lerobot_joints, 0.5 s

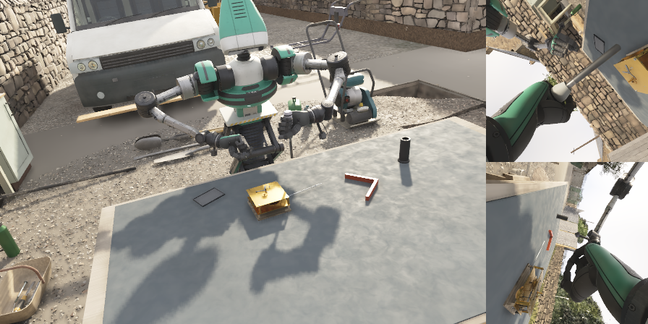R joints 80 81 -99 126 -124 -10 125, 499 -152 892, 90 22 -39, -16 97 17, 0, tips 18 41 105, 19 54 107, 6 45 63, -10 43 56, -22 42 51. L joints 105 36 -111 80 19 43 -22, 620 -34 1017, 67 -74 -4, 74 67 7, 0, tips 35 -65 102, 20 -38 68, 5 -37 68, -9 -32 64, -22 -31 60. Torso joints 207. Base. Camera 1747 -413 1563, -86 17 -47, 26 96 -14
{"right_j1.pos": 80.0, "right_j2.pos": 81.2, "right_j3.pos": -99.4, "right_j4.pos": 125.6, "right_j5.pos": -124.5, "right_j6.pos": -9.5, "right_j7.pos": 125.4, "right_grip.pos": 0, "right_thumb_x.pos": 18.3, "right_thumb_y.pos": 41.1, "right_thumb_z.pos": 105.2, "right_index_x.pos": 19.3, "right_index_y.pos": 54.0, "right_index_z.pos": 106.9, "right_middle_x.pos": 6.4, "right_middle_y.pos": 45.1, "right_middle_z.pos": 62.6, "right_ring_x.pos": -10.0, "right_ring_y.pos": 43.4, "right_ring_z.pos": 55.8, "right_little_x.pos": -21.8, "right_little_y.pos": 41.8, "right_little_z.pos": 50.7, "left_j1.pos": 105.1, "left_j2.pos": 35.6, "left_j3.pos": -110.8, "left_j4.pos": 79.9, "left_j5.pos": 19.5, "left_j6.pos": 43.1, "left_j7.pos": -22.0, "left_grip.pos": 0, "left_thumb_x.pos": 35.1, "left_thumb_y.pos": -65.4, "left_thumb_z.pos": 101.5, "left_index_x.pos": 19.9, "left_index_y.pos": -37.9, "left_index_z.pos": 68.3, "left_middle_x.pos": 5.4, "left_middle_y.pos": -36.5, "left_middle_z.pos": 68.1, "left_ring_x.pos": -9.5, "left_ring_y.pos": -31.9, "left_ring_z.pos": 63.7, "left_little_x.pos": -21.9, "left_little_y.pos": -31.1, "left_little_z.pos": 60.5, "t1.pos": 207.4, "forward.pos": 0.0, "left.pos": 0.0, "turn_left.pos": 0.0}

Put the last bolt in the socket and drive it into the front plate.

{"right_j1.pos": 87.4, "right_j2.pos": 74.4, "right_j3.pos": -107.2, "right_j4.pos": 120.3, "right_j5.pos": -142.9, "right_j6.pos": -13.3, "right_j7.pos": 132.0, "right_grip.pos": 0, "right_thumb_x.pos": 18.8, "right_thumb_y.pos": 44.2, "right_thumb_z.pos": 103.3, "right_index_x.pos": 19.5, "right_index_y.pos": 50.7, "right_index_z.pos": 104.8, "right_middle_x.pos": 6.4, "right_middle_y.pos": 44.3, "right_middle_z.pos": 63.4, "right_ring_x.pos": -10.2, "right_ring_y.pos": 43.7, "right_ring_z.pos": 55.6, "right_little_x.pos": -21.1, "right_little_y.pos": 41.0, "right_little_z.pos": 51.3, "left_j1.pos": 94.3, "left_j2.pos": 37.1, "left_j3.pos": -91.9, "left_j4.pos": 102.6, "left_j5.pos": 25.1, "left_j6.pos": -1.3, "left_j7.pos": -32.7, "left_grip.pos": 0, "left_thumb_x.pos": 34.1, "left_thumb_y.pos": -70.0, "left_thumb_z.pos": 98.9, "left_index_x.pos": 20.7, "left_index_y.pos": -43.9, "left_index_z.pos": 56.3, "left_middle_x.pos": 5.8, "left_middle_y.pos": -43.5, "left_middle_z.pos": 57.1, "left_ring_x.pos": -9.5, "left_ring_y.pos": -41.9, "left_ring_z.pos": 54.7, "left_little_x.pos": -22.1, "left_little_y.pos": -41.1, "left_little_z.pos": 47.6, "t1.pos": 207.4, "forward.pos": 0.0, "left.pos": 0.0, "turn_left.pos": 0.0}
